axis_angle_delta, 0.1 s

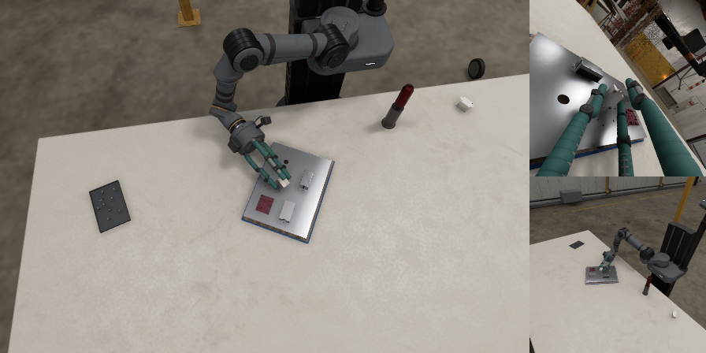R 542 -276 58, 86 50 -11, 11 4 99, 44. Base. Camera 935 -365 1002, -40 4 -92, 14 99 -2

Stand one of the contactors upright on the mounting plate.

position: 0.0 0.1 2.0; rotation: -0.55 0.83 0.00 1.8
